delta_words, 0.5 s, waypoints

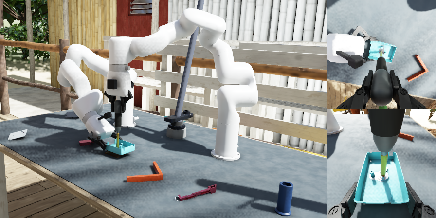R -208 477 1369, 67 50 -55, -64 0 -77, 85. L -178 304 1340, 0 100 0, 90 0 -44, 35. Camera 518, 1 22 97, 100 -4 0

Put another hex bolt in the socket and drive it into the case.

R right 0 tipaway 0 close 11 L right 1 down 6 away 1 tipaway 0 close 35
